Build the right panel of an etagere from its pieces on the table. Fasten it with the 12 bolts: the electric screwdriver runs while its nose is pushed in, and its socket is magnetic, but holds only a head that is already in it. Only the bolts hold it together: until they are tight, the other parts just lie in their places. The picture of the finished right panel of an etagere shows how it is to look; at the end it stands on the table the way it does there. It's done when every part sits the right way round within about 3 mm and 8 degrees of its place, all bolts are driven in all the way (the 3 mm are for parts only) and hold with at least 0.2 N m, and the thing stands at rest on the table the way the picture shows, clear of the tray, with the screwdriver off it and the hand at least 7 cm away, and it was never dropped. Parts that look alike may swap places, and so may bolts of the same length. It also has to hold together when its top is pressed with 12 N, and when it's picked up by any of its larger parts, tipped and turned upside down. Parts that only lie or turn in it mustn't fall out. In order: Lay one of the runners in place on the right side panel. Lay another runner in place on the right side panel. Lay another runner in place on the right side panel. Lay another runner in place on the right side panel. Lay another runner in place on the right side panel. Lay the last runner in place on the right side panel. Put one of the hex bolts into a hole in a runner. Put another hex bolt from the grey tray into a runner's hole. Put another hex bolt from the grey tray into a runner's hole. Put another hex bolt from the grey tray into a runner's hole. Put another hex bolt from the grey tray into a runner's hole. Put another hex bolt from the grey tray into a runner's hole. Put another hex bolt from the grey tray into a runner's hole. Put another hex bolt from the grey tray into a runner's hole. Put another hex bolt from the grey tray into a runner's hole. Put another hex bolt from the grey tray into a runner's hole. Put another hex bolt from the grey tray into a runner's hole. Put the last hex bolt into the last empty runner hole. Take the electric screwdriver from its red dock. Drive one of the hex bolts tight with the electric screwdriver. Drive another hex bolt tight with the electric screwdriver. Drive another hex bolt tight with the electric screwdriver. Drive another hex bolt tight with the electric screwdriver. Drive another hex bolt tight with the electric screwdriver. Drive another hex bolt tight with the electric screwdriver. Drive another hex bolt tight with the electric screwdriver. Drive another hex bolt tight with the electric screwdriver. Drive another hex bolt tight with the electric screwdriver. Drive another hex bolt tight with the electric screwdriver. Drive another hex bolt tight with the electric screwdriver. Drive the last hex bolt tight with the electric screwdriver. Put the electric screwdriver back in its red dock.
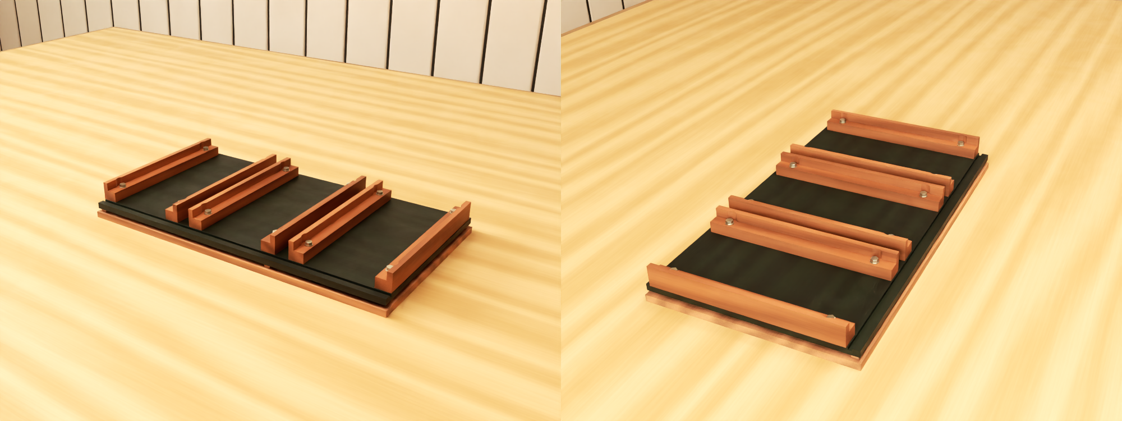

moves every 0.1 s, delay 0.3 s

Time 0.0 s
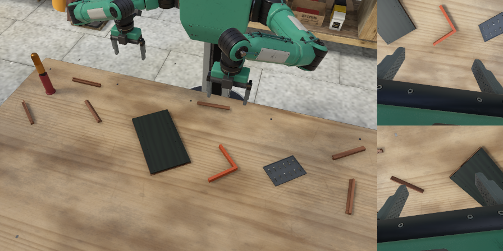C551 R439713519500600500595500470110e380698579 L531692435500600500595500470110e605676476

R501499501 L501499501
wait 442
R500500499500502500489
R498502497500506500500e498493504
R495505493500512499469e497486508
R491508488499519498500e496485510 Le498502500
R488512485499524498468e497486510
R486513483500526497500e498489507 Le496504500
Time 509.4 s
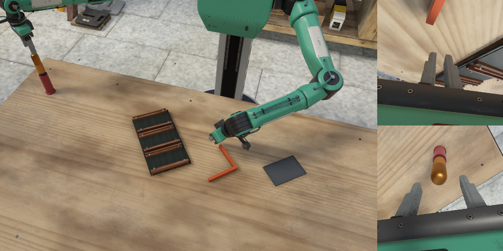C551 R328718537500600499433501574062e395684599 L524767452461585536426495433013e630708472

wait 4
R502500500
R503504500
R504510500500499501495
R504519501
R504527501500500500492
R503532501
R502533500500500500495
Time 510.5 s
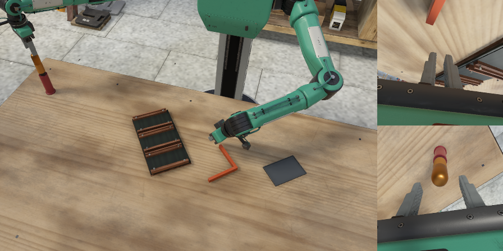C551 R328721536500600500433500574057e395685600 L524767452461585537426495433013e630708472

R502529501
R502524501
R502516501
R502509501
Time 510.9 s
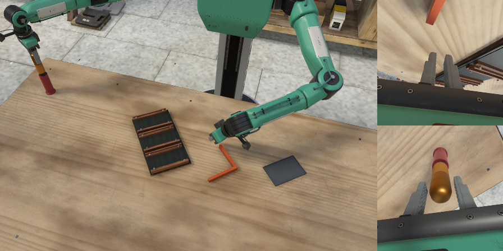C551 R329734536500600500433500574044e395689602 L524767452461585536426495433013e630709472

R502503501
R502500501500500500503
hold
R501498501500500500460
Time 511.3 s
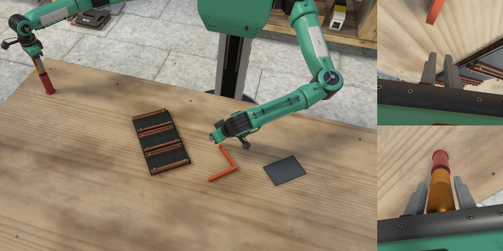C551 R329742536500600500432500574044e396691603 L524767452461585536426495433013e630708472

R501498501500500500460
R502498501500500500460
R502499500500500500490
R502499500500500500490
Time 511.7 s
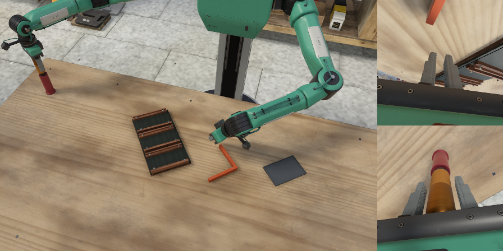C551 R329743537500600500432500574043e396691603 L524767452461585536426495433013e630709472

R502499500500500500490
hold
hold
hold
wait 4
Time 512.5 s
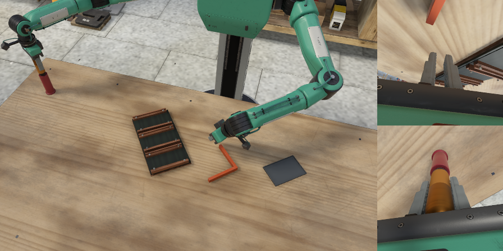C551 R329743537500600501433499574033e396691603 L524767453461585536426495433013e629709472

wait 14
R502497500
R502494500
R502486500
R502475500
R502465500
R501459501
R500456502
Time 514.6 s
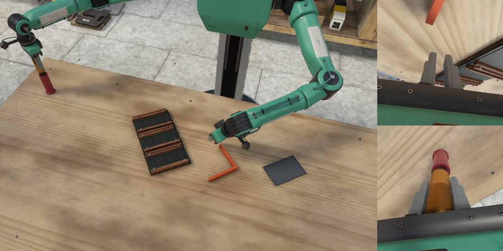C551 R329740536500600500432500574033e395691603 L524767452461585537426495433013e630709472

R501454502
R502455502
R503461501
R503472501
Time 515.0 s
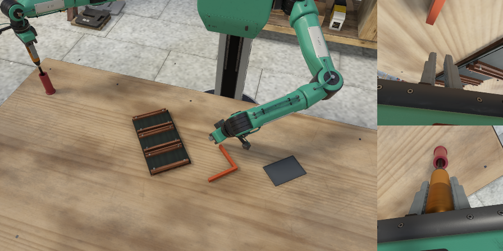C551 R329723536500600500433500574033e395686601 L524767452461585536426495433013e630708472

R502485501
hold
hold
hold
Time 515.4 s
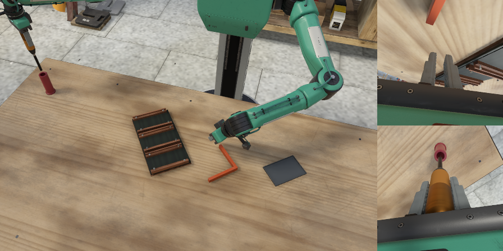C551 R329709536500600500433500574033e395682598 L524767452461585537426495433013e630708472

R502497501
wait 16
R502494501e500496498 L501496501
R502488501e500489498 L501490501e497491500
R502480501e501483497 L502482501e496480500
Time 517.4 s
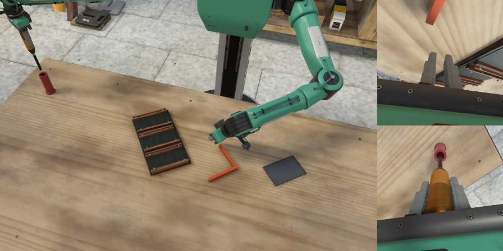C551 R329709536500600500433500574033e395681598 L524767452461585536426495433013e630708472

R502473501e501476496 L501474500e496473501
R502470502e501472496 L502472501e496473502
R502467501e501469496 L501468500e496469502
R502466500e501468496 L501468500e495468503
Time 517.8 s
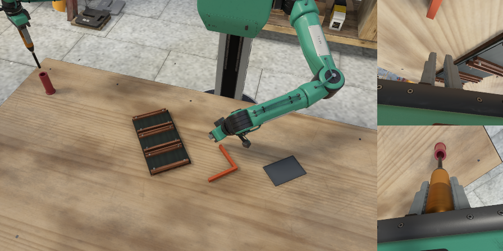C551 R329705536500600500433500574033e394677598 L524762452461585537426495433013e630704471

R502467500e501470495 L501469501e495469504
R502470501e501472495 L502471501e495471505
R502476501e501477496 L502477501e495476506
R502482501 L502484501e494483506
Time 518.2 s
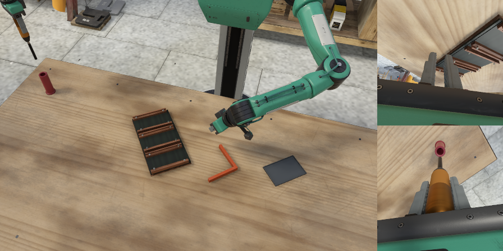C551 R329694537500600500433500574033e394664599 L524751452461585536426495433013e630692471

R502490501 L501492501e494491506
Re501501494
Le496500503
Re501506493
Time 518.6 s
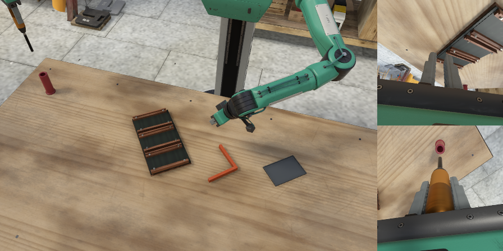C551 R329682537500600500433500574033e394654599 L524740452461585537426495433013e630682471

Le496497501
Re501504494
hold
hold
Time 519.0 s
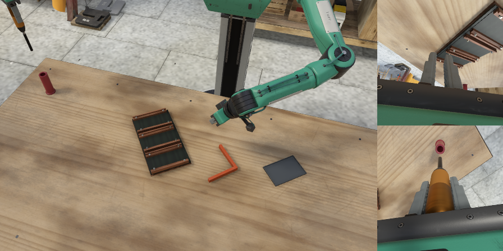C551 R329682536500600500433500574033e394653599 L524739452461585536426495433013e630682472

hold
hold
L502499501
R502497501
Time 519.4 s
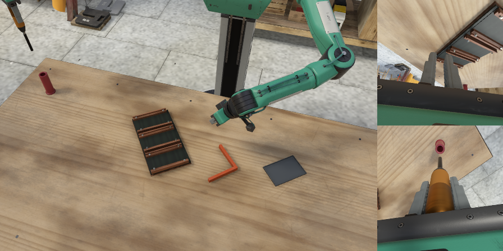C551 R329682537500600500433500574033e394654599 L524739453461585536426495433013e630682472

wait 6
R503497501 L501499501500500500503
R508498498500499500500 L498499501497502502500
R516499494500497500500 L495500502493505504497
R528500487500495501500 L490503503488508506496
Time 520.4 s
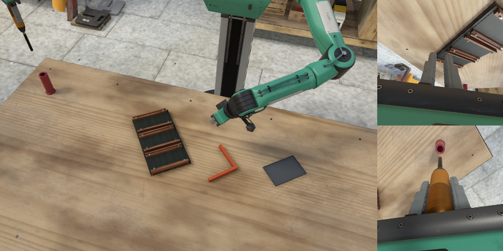C551 R329682536500600500433500574033e394654598 L524739452461585537426495433013e630682472

R537500482500493500500 L486505504483511508497
R544501480500492500500 L483505505479514509497
R548502479499491499500 L482505505477515509497
R548502479499491499500 L481506505476515508497e495502500
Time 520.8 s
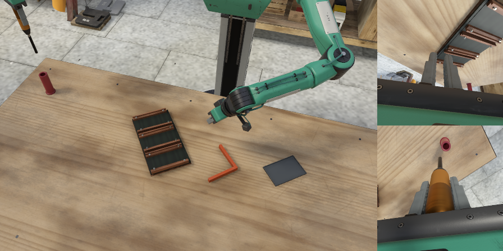C551 R337683532499600500429499570033e394655601 L520740453458586529421481442008e630683472

R548501478500491500500 L480507505476515508500
R548502478500491500500 L480509505476514507500
R549503476500491499500 L480511505476514505500
R548503476500492499500 L481510505476514504500
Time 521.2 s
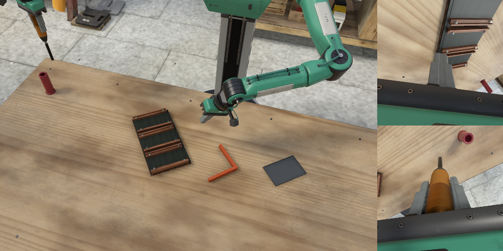C551 R357684523499600500420499560033e395657604 L512744455452587509415456472000e629684473

R547505476500492500500 L481510506475514503500
R546507477500491500500 L481510507474513502500
R545507478499491499500 L481510507474513502500
R546507478499491499500e503506479 L481511506474513501500
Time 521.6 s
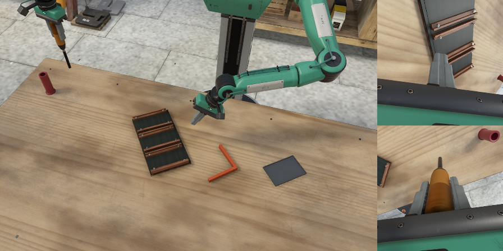C551 R375686513500600500414500550033e395660600 L503748457446584492416446504000e625687473

R546507478500491500500e503501478 L481513506474512499500
R545507480500492500500 L482514505474511498500
R547507480500491500500e505504475 L481515505474511498500
R546507480500491500500e505500474 L481515504473510497500
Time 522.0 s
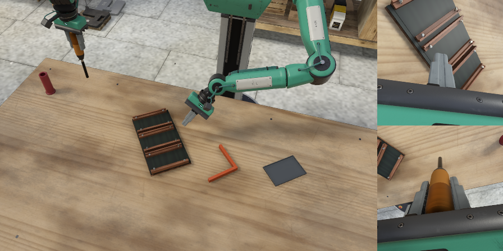C551 R394690503500600500408500538033e396663593 L494753459440575473422453541000e619692475

R546506479500491500500 L481515505474510496500
R546507479500492500500 L485514505478508496500
R547507478499492500500e510504467 L489516504483505497500
R547508478499491500500e510498468 L495519502490503499500
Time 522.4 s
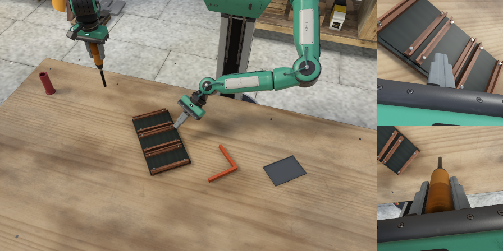C551 R416695493500600500403500524033e398664582 L485761461437562454431482570000e610699479

R548508478500491500500 L499521501496501500500
R548509478500492500500 L501519500
R546511478500492499500 L500516501
R544512479500491499500 L500508500500500500500
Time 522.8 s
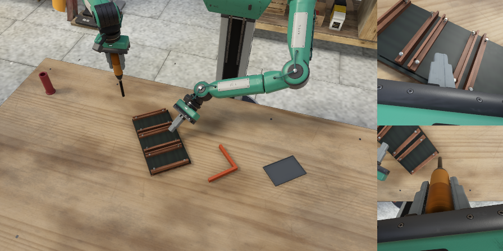C551 R435699482500600500401500511033e401665569 L480769462435553446436500577000e603706484

R544513479499491500500
R545512479499492500500
R544510479500492500500 L502499501
R546511478500491500500
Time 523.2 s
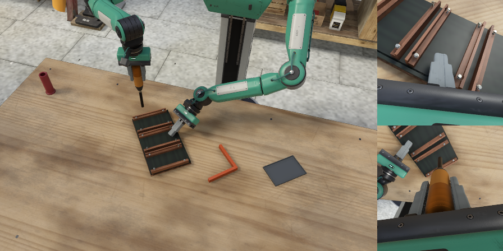C551 R452704474500600500400500500033e409668554 L480775462435553446436500577000e602710487

R546513478499492500500
R540514481499493500500
R532515486499494500500
R519519493500496500500
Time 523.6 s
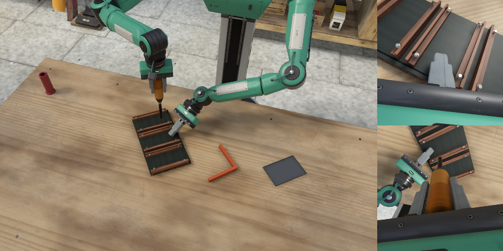C551 R474711462500600500401500485033e420672540 L480775462435553446436500577000e602710487

R509523498
R503526500
R501526501499500500500
R500522502
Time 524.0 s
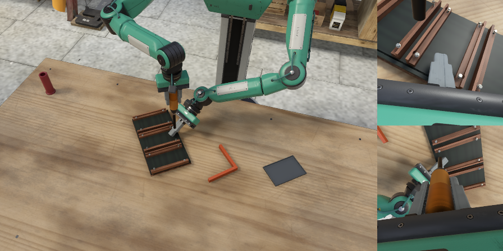C551 R486720457500600500402500478033e430675531 L480775462435553446436500577000e602710487

R500517502
R500509502
R501502501
hold
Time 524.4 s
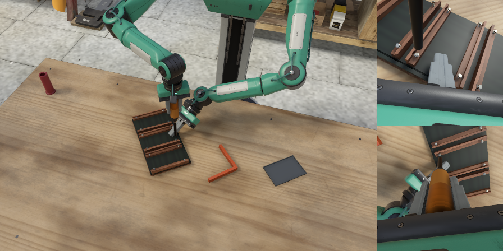C551 R486731457500600500402500478033e431680532 L480775462435553446436500577000e602710487

hold
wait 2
L501501501
L501503501
L501505501
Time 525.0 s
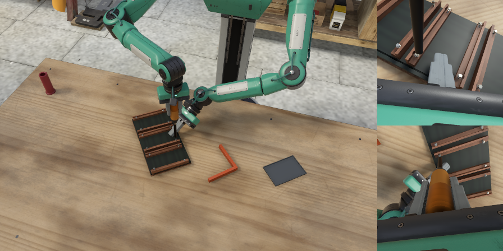C551 R486733457500600500402500478033e431682533 L480775462435553446436500577000e602710487

L501506500
L501508500
L502509501500500499500
L502509501
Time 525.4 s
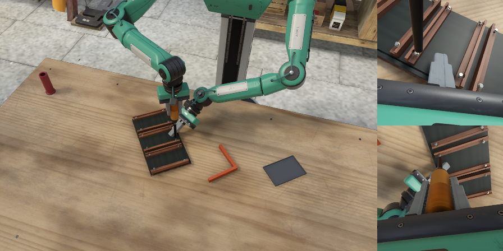C551 R486733457500600500402500478033e431682533 L480776462435553446436500577000e602711487

hold
L502510501
hold
hold
hold
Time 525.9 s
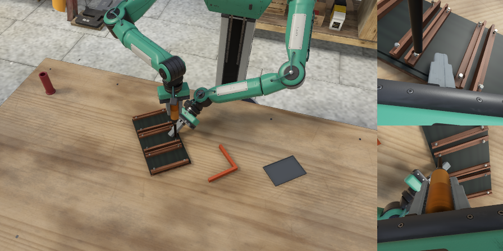C551 R486733457500600500402500478033e431682533 L480776462434551445436500577000e601712488

hold
hold
hold
hold
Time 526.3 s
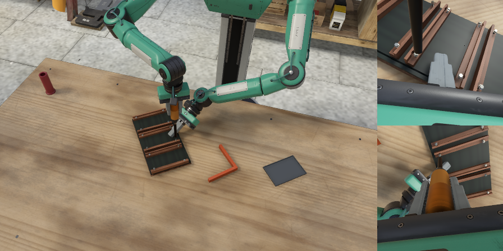C551 R486733457500600500402500478033e431682533 L479776462434551445436500577000e601712488

Le499504505
hold
hold
hold
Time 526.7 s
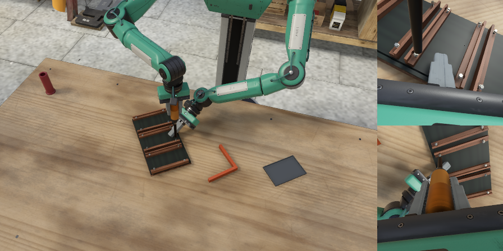C551 R486733457500600500402500478033e431682533 L479776462434551445436500577000e601712488

hold
hold
hold
hold
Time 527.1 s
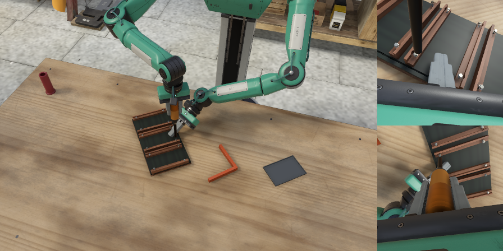C551 R486733457500600499402500478033e431681533 L479776462434551445436500577000e602713489

hold
hold
hold
hold
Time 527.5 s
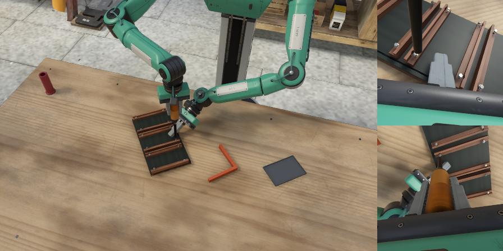C551 R486733457500600500402500478033e431681533 L479776462434551445436500577000e602713489

hold
hold
hold
hold
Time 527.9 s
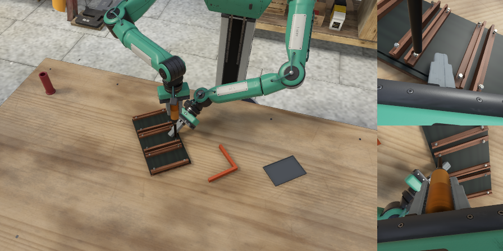C551 R486733457500600500402500478033e431681533 L479776462434551445436500577000e602713489

hold
hold
hold
hold
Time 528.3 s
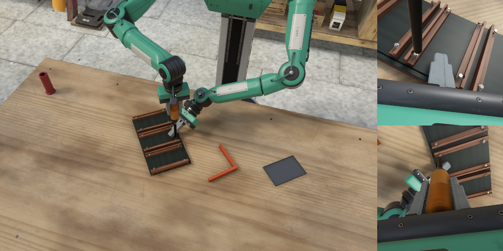C551 R486733457500600499402500478033e431681533 L479776462434551445436500577000e602713489

hold
hold
hold
hold
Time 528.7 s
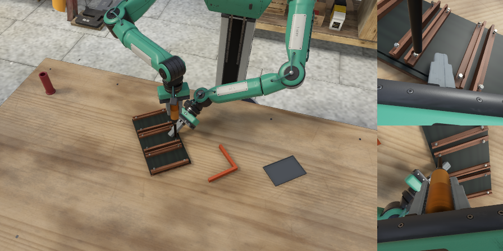C551 R486733457500600500402500478033e431681533 L479776462434551445436500577000e602713489

hold
hold
hold
hold
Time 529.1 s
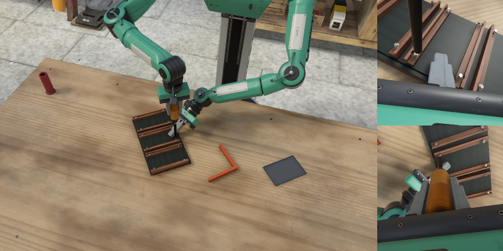C551 R486733457500600500402500478033e431681533 L479776462434551445436500577000e602713489

hold
hold
hold
hold
